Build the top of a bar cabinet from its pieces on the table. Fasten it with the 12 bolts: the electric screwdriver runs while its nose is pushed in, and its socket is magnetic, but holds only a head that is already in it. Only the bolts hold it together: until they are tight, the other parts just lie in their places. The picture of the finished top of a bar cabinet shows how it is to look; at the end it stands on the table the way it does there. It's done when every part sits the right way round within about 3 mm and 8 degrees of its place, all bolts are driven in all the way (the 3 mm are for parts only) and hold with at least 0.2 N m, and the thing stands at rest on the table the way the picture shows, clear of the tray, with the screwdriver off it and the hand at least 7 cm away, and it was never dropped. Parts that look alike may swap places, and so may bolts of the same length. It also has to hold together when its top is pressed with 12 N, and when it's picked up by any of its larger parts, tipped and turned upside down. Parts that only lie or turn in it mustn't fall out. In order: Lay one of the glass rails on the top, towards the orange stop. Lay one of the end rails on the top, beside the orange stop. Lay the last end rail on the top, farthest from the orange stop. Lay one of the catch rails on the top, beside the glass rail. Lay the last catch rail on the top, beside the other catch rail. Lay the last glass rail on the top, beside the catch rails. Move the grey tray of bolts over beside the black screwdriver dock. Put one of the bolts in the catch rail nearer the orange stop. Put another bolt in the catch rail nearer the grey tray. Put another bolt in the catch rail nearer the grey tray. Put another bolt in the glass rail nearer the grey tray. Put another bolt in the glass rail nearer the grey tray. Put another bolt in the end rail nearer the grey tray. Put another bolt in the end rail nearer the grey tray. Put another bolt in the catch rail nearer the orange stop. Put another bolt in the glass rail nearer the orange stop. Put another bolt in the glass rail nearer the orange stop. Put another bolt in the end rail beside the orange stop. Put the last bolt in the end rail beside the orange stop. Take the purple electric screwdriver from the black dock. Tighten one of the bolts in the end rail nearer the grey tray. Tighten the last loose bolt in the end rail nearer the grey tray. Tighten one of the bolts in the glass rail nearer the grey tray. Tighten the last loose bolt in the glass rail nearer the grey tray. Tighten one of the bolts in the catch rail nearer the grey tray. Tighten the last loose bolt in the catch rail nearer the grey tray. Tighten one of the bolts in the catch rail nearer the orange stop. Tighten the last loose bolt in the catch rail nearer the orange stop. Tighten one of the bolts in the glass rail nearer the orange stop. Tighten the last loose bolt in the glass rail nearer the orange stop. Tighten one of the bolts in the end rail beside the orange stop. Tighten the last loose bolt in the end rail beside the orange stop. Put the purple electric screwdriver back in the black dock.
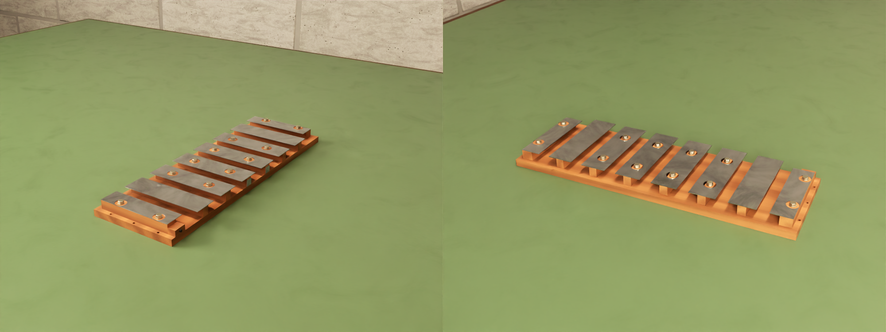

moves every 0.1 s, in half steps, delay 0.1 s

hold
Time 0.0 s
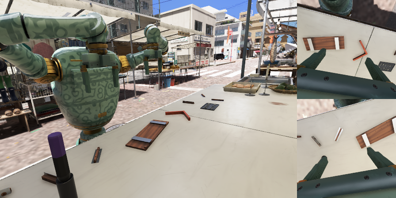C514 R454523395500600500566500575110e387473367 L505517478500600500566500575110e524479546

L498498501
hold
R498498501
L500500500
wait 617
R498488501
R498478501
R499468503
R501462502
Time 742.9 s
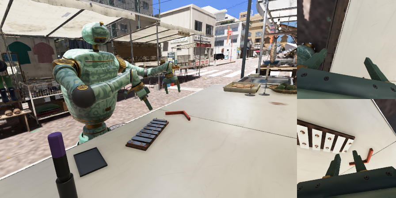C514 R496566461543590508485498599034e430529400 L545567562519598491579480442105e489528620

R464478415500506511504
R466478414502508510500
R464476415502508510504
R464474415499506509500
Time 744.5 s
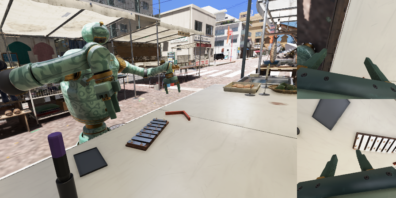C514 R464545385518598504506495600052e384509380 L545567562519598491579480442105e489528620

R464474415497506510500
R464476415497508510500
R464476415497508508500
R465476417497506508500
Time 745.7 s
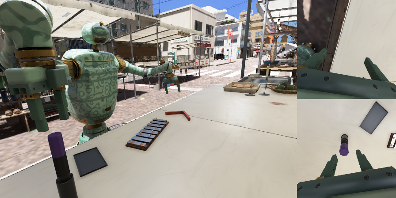C514 R442530332501600501520499598052e395499381 L545567562519598491579480442105e489528620

hold
R500498500
hold
hold
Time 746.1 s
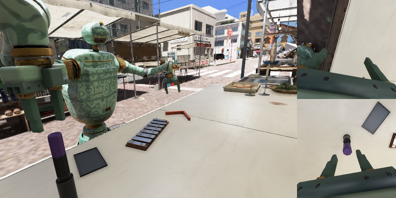C514 R441530331500600500520500598052e395499381 L545567562519598491579480442105e489528620

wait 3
R498502501
R498508501
R499516503
R501528504
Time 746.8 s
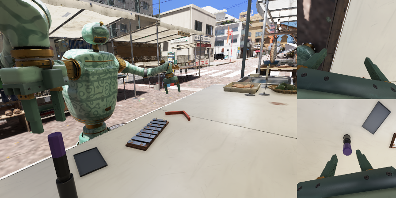C514 R441531331500600500520500598052e394500381 L545567562519598491579480442105e489528620

R503538503
R501544504498500501500
R501546502
R498550501
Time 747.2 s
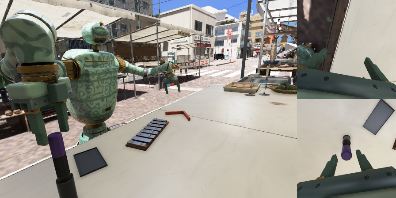C514 R442540332499600499520501598052e392505380 L545567562519598491579480442105e489528620

R498552501
R499550503
R499542503
R498528501
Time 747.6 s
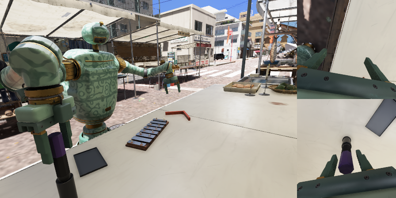C514 R442552332499600499520501598052e389510380 L545567562519598491579480442105e489528620

R498514501
R498506501
hold
hold
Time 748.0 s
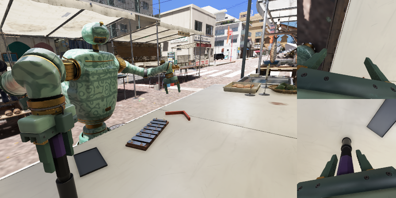C514 R442555332500600499520501598052e389511380 L545567562519598491579480442105e489528620

R500498500500500500460
R500498500500500500460
R501498502500500500460
R499498503500500500490
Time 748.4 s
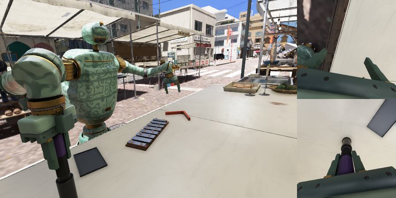C514 R442555332500600499520501598028e389510380 L545567562519598491579480442105e489528620

R499498503502500499490
R499498503502500499490
hold
hold
hold
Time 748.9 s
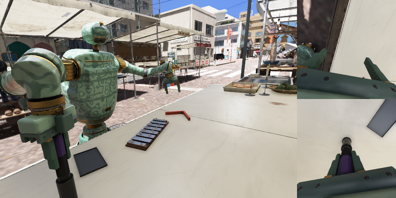C514 R442555332500600499520501598028e389510380 L545567562519598491579480442105e489528620

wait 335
R501496502 L497498497499502498500
R500488500 L492498490499504496500
R500476500 L485496478500510494481
R499460503 L478492459500516489500
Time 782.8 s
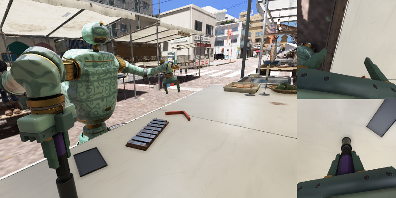C514 R442553332500600500520500598028e390510380 L544567560520597490577478440100e488529621

R501448502 L468490442500522485480
R500440500 L459490428501528480500
R502434499 L455490423502530478481
R503432501 L451492420501532476500
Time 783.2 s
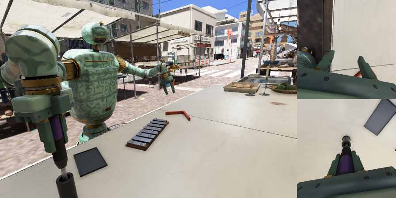C514 R442542332500600500520500598028e391506380 L536565546531594486561470427051e490531618

R502436506 L451494420503532475480e513540456
R507442517 L451496418503530475500
R516454530500504500500 L449498419506530476482
R525468548500506500500 L449500419508530476500
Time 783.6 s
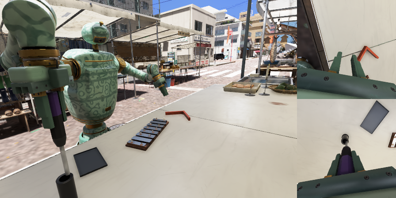C514 R444528336500600500522500598028e394499381 L524564526545587479532463413007e494542605

R532480565500506500500 L449500419507528474493
R535490579500506500500 L451502420507528474500e509546419
R536498587502508499500e487490499 L453502420509528473500
R540504590504508500500 L455504419511526472500
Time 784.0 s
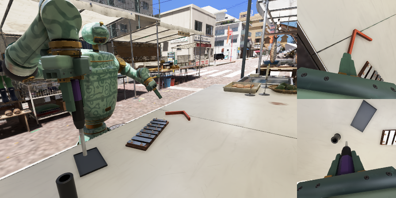C514 R451526349500600499526501597028e392498381 L515565510556579474508464407000e496549592

R539508588503508501500 L454506421511524474500
R541512587502510499500 L451510420511524474500
R541516589502510499500 L451512418512524471500
R540520590502508499500 L453516420512522471500
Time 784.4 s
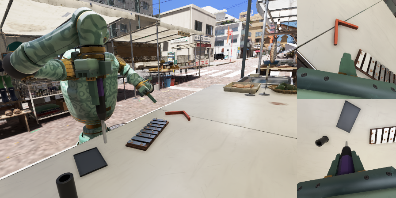C514 R461528370500600499534501594028e393496381 L503567489567567469481476405000e494557567

R537522589502508499500 L454518421514522471500
R537524584502508499500 L455518425514520471500
R537528584502508499500 L461518429513518473500
R537530582502508499500 L472518440511516479500
